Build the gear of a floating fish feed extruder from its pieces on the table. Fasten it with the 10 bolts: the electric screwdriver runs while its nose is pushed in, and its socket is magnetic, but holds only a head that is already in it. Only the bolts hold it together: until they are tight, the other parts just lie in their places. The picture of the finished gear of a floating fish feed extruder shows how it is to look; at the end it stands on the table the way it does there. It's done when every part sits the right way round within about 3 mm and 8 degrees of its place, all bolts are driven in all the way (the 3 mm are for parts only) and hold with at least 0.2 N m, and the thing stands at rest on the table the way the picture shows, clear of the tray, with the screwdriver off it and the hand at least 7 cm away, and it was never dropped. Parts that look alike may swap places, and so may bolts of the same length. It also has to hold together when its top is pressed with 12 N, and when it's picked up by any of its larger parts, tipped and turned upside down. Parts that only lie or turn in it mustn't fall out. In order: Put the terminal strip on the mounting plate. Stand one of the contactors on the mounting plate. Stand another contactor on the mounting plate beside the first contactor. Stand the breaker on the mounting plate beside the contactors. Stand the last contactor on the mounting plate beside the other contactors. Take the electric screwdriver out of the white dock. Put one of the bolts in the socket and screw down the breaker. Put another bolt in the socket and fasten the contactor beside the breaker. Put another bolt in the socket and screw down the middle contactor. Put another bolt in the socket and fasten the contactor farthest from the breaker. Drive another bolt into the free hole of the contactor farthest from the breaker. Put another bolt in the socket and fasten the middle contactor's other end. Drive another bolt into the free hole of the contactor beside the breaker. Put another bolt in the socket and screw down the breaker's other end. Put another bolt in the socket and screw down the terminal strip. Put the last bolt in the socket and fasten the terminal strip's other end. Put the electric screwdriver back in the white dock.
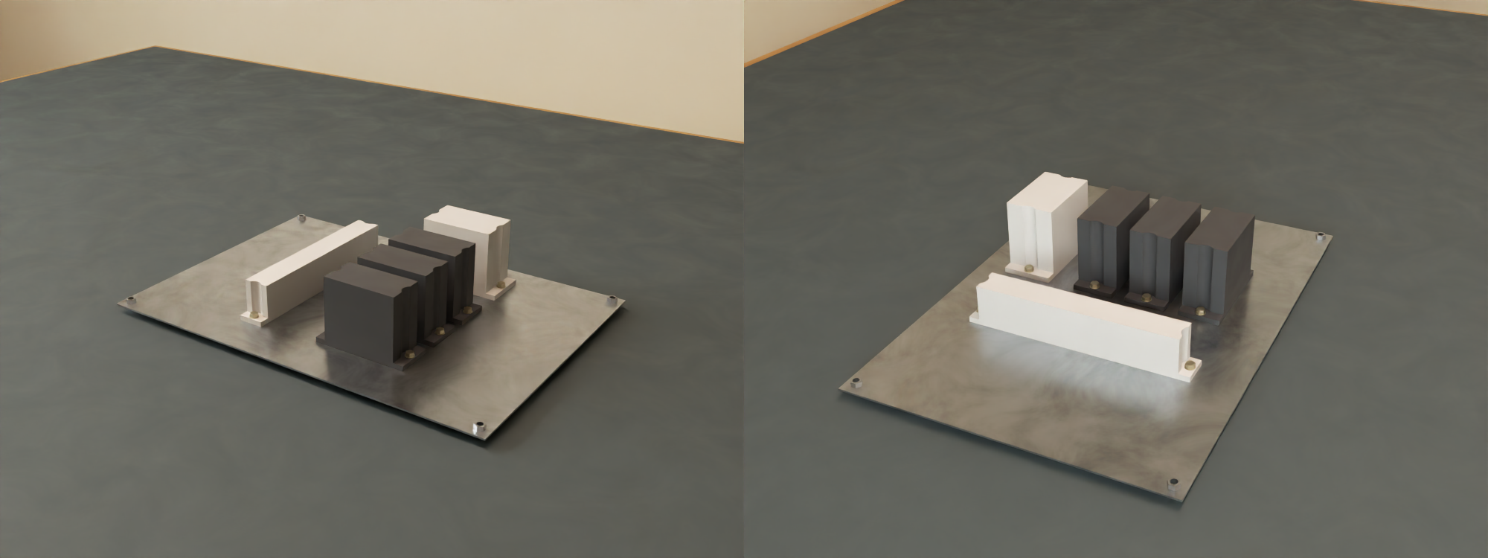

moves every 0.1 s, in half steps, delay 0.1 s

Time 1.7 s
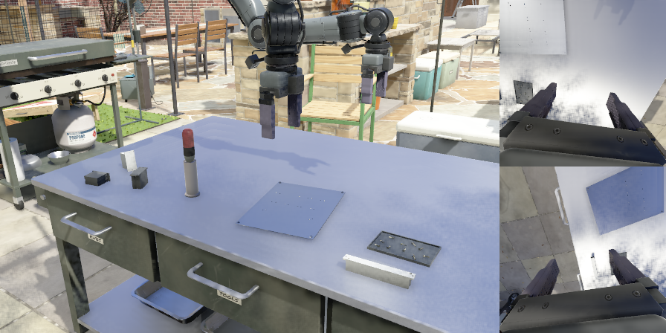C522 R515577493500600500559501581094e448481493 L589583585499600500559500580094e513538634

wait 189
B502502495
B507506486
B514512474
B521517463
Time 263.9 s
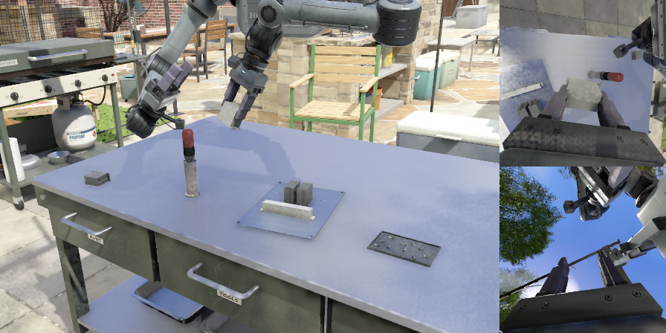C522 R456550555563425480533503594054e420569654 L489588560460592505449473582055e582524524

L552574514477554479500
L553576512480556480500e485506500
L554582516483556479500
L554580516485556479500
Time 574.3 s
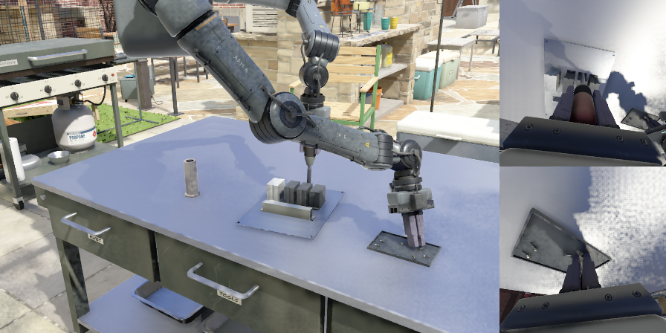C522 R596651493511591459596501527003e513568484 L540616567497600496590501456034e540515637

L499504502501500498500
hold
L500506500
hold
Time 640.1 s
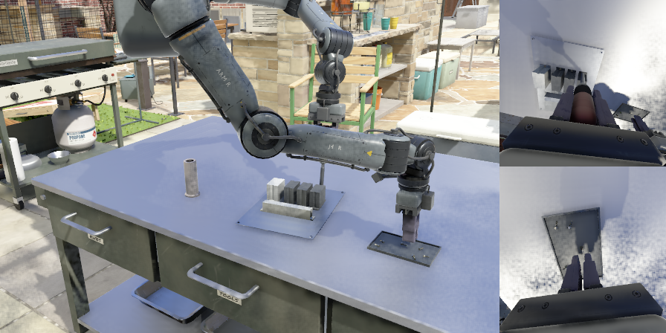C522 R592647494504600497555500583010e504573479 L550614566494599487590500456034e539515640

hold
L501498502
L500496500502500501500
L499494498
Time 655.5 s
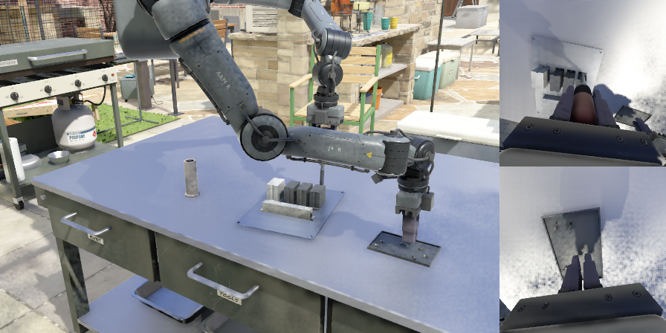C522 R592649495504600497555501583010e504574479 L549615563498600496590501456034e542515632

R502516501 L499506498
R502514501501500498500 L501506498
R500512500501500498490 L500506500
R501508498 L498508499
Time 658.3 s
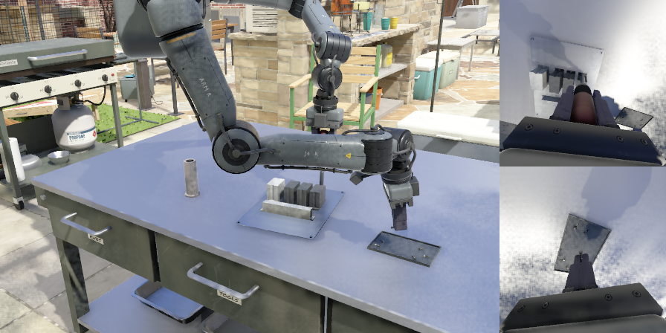C522 R584639495521597509496492600001e489580475 L549617563497600496590501456034e542515631

R473496501500442477500 L498506501
R472498503498442477500
R475498502496442476500
R475496500495444474500
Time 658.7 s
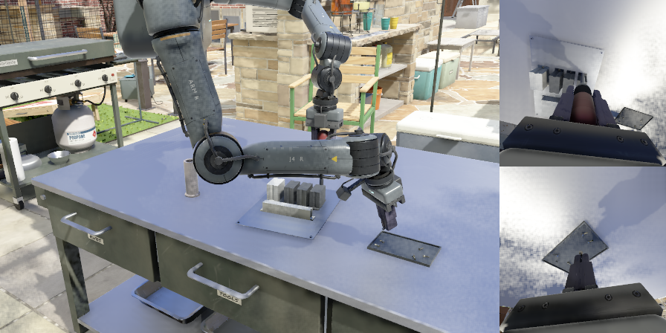C522 R578638496532593519452499588001e480581463 L549617563498600496590500456034e542515631

R473494501493446473500 L500506500
R470494503491446471500
R473494501490448468500 L499508502500500500500
R473496499488448468500
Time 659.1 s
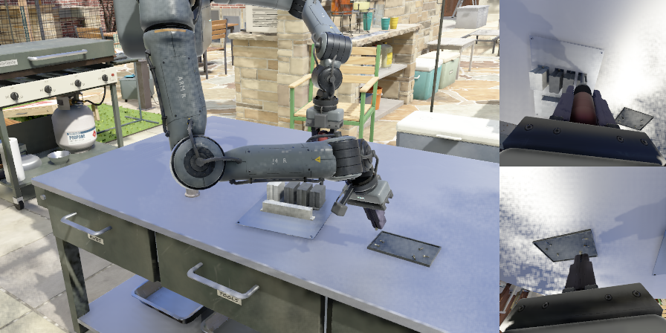C522 R572637496542586528422519560001e471578448 L549617563497600496590501456034e542515631

R475496500486450467500
R475496500484452465500
R473496499483452464500
R473494501481452464500 L498508501
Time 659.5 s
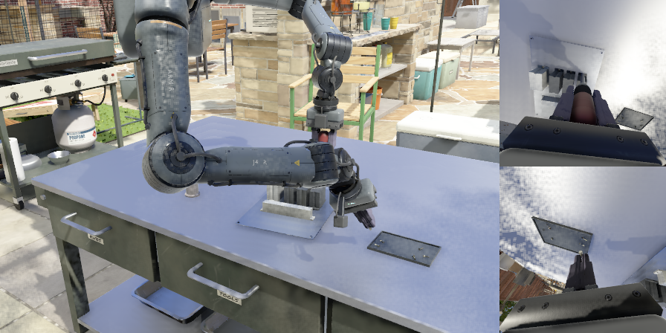C522 R566636496552578536414546524001e463572436 L549617563497600496590501456034e542516631

R476492504479454461500
R475492502480456459500
R473492501478458459500
R473492499476460458500
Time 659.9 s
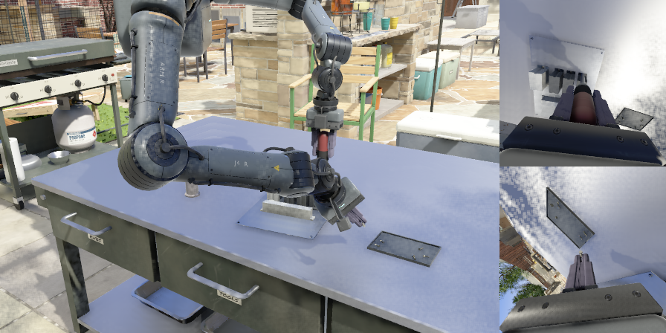C522 R561634497560567543431571486001e457566428 L549617563497600496590501457034e542516631

R473492501476462458500
R473494501474464458500
R473494501472464455500
R473492501472466455500
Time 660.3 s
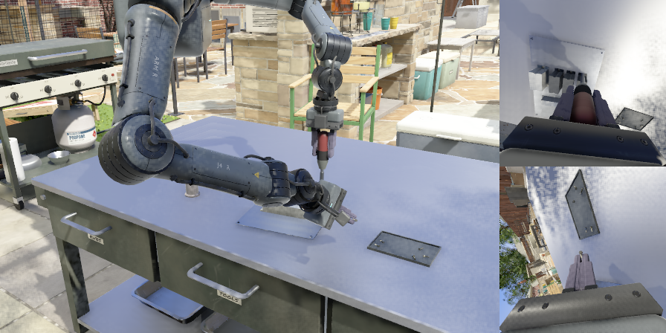C522 R555633497567555549465582455001e452561423 L549617563497600496590501456034e542516631

R471492501472470455500
R471492499471470453500
R470496496469472453500
R472496497469474453500
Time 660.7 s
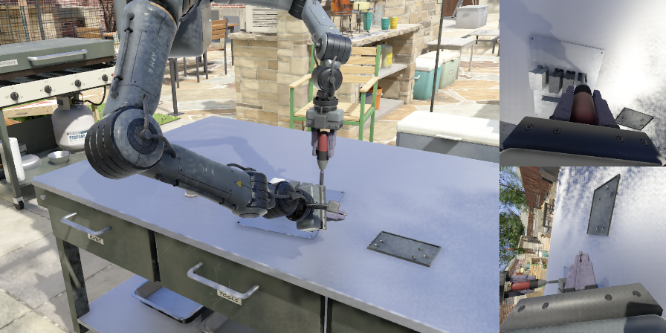C522 R548631497573542554507574433001e449558420 L549617563497600496590501456034e542516631

R473496501469476453500
R473494501468480450500
R471494501468482450500
R471494501468484450500
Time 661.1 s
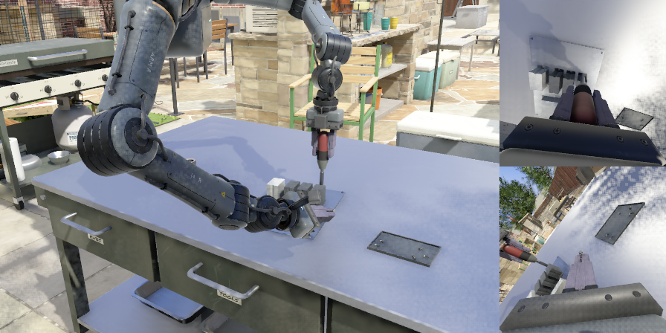C522 R542630497576528558542546422001e447557420 L549617563497600496590501456034e542516631

R471494499466484450500
R471494501466486450500
R473494499466490450500
R485494509469494453500
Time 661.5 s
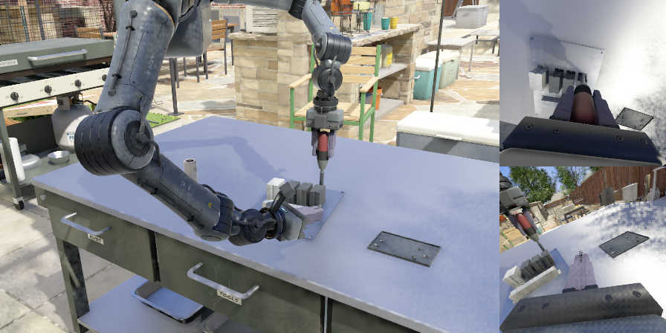C522 R536629496578513561561504421001e446559421 L549617563497600496590501456034e542516631

R501496519473496460500
R517498523482496473500
R525500521493498488500
R519500515
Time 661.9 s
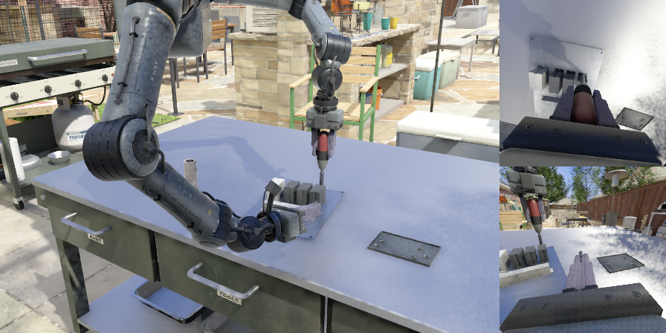C522 R538628501579505561561480423001e448563426 L549617563497600496590501456034e542516631

hold
hold
hold
hold
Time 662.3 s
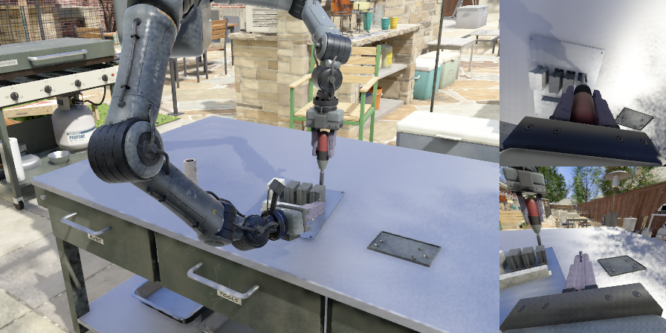C522 R539628502579505561561480423001e449564426 L549617563497600496590501456034e542516631

hold
hold
hold
hold
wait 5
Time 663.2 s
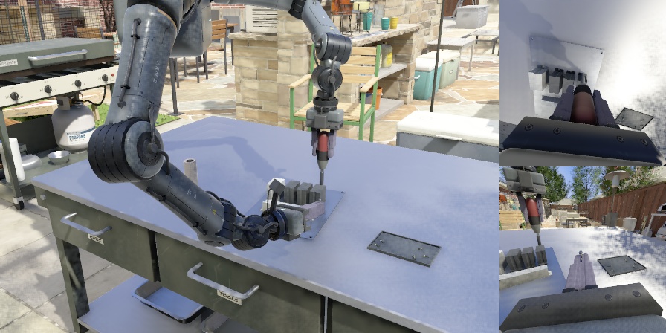C522 R539628502579505561561480423001e449564426 L549617563497600496590501456034e542516631

hold
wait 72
L499496502
L499482502
L501472502
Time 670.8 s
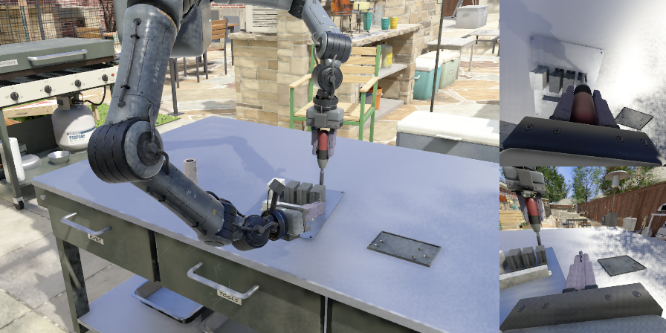C522 R539628502579505561561480423001e449564426 L549616563498600496590501456034e542515632

L503460503
L503446503
L499432502500502500500e501456511
L492428481496514499500
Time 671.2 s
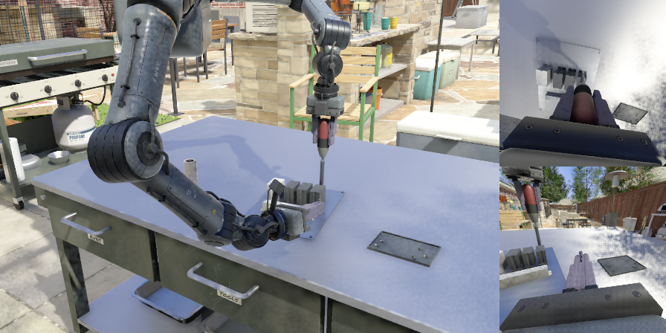C522 R539628502579505561561480423001e449564426 L549604564498600496590500456034e542508634

L485434457492526498500
L479448430491538496500
L475458415489546493500
L474462410487548493500e514480446
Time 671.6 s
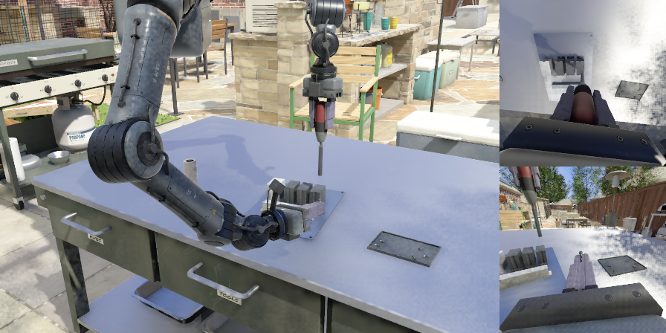C522 R539628502579505561561480423001e449564426 L545592550499599490574494433034e545502627

L475466415487546493500
L475466413486546490500
L474464412487546488500
L476474417489542489500e505484441
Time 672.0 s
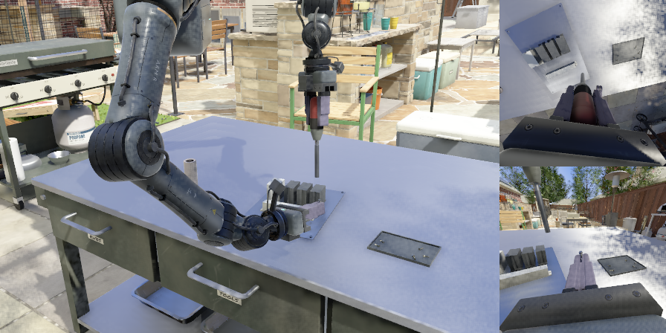C522 R539628502579505561561480423001e449563427 L539585531501598480544482412034e547498615

L482492427490536489500
L488508451493524494500
L495518474
L501514490
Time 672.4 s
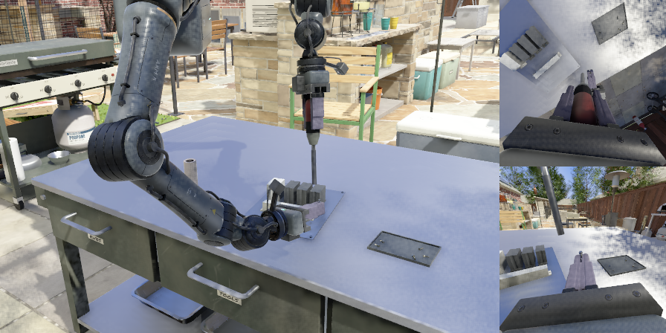C522 R539628502579505561561480423001e449563427 L536586519502597475526476407034e548499606

L502504499501500498500
hold
L499500502500500500500
hold
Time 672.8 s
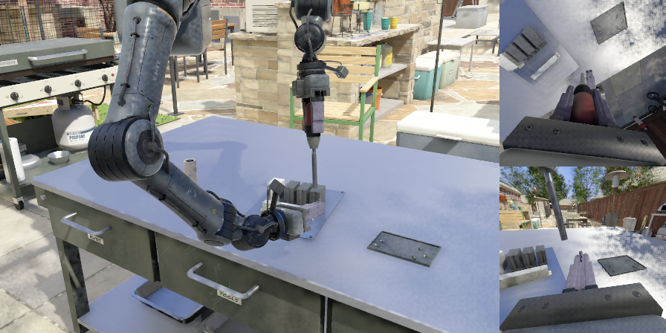C522 R539628502579505561561480423001e449563427 L536587519502597475526476407034e548499605

L500498500
hold
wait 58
L503500490
L508502477
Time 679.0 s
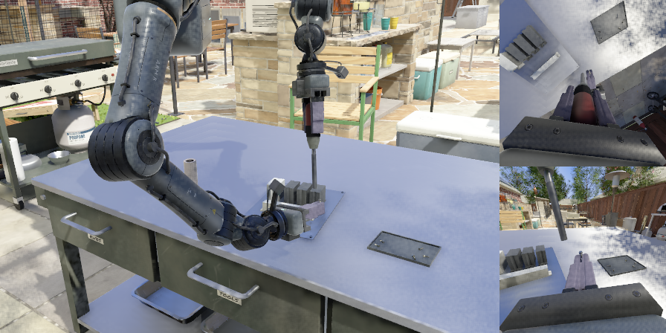C522 R539628502579505561561480423001e449563427 L536587518502597476526476407034e548500604

L508506471
L508508471
L506510479
L503510488
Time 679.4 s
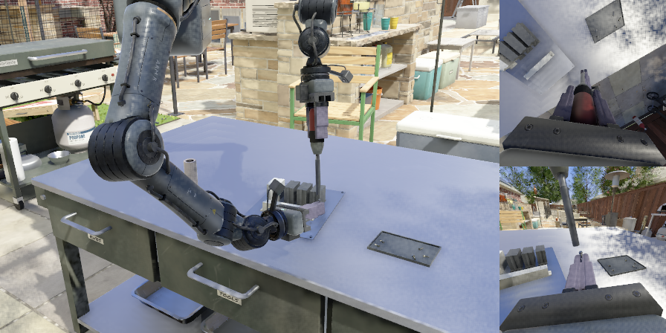C522 R539628502579505561561480423001e449563427 L538589512502597476526476407034e547501599

L500508494
L499504498
L499504498
R502500501498500501500 L499504498
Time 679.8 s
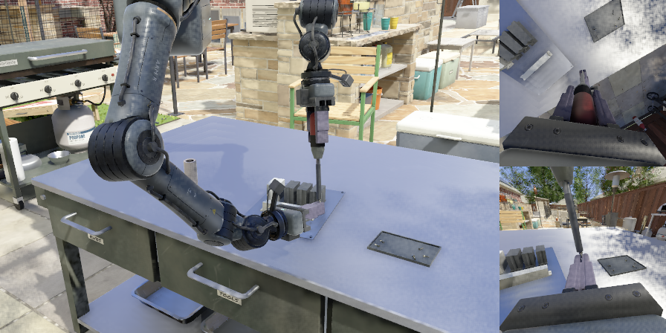C522 R539628502579505561561480423001e449563427 L538591511503597476526476407034e547502598

R500500500494502507500
R499498498489504511500e493486480 L500498500
R497498497485506519500
R495498497481506526500
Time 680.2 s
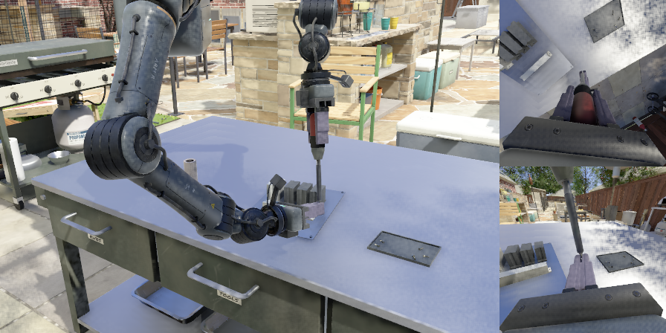C522 R538629501580518558561480423001e448560423 L538591511503597476526476407034e547503598

R497498497481506526500 L500500500
R497500497482506522500 L500502500499496502500
R496500499488504513500 L500502500499460512500e499510502
L500502500498418524500
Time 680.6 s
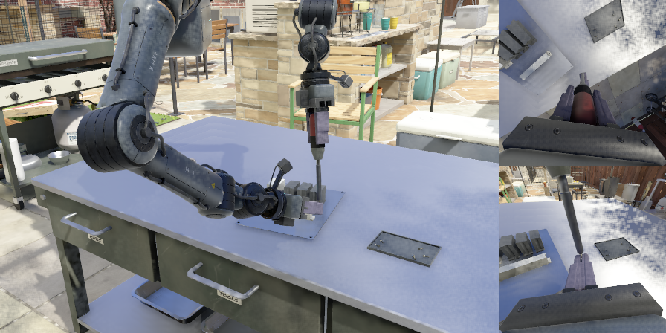C522 R538628501577539551561479423001e449555418 L537591511502597476539477411034e547504598

L501502498499400527500
L501500498499396529500
L499498498497394528500e498530506
L500498500497396528500e500514506
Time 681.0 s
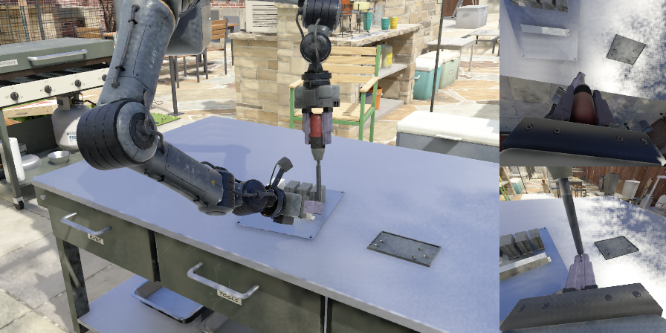C522 R538628501577538551561479423001e449555418 L537591511501597476594491468034e547511599

L500498500497396528500e499504504
L500498500497402526500
L500500500499450512500
L500500500501504498500
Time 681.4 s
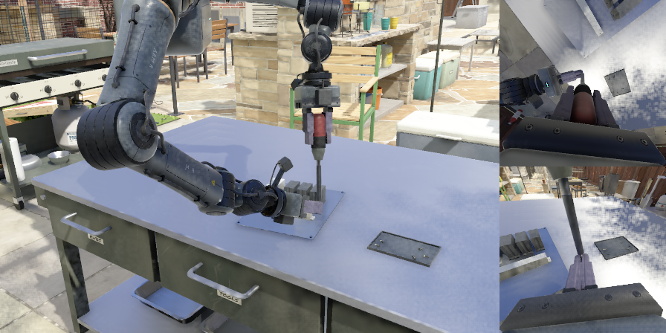C522 R538628501577538551561479423001e449555418 L537591511500597476595507529034e546514599

L500498500499516496500
hold
hold
hold
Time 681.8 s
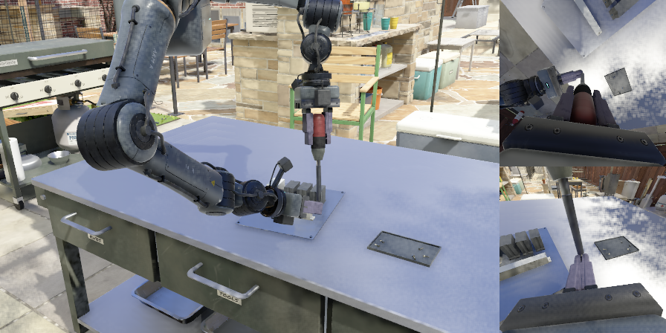C522 R537628501577538551561479423001e449555418 L537591511500597476597505523034e547513599

hold
hold
hold
hold
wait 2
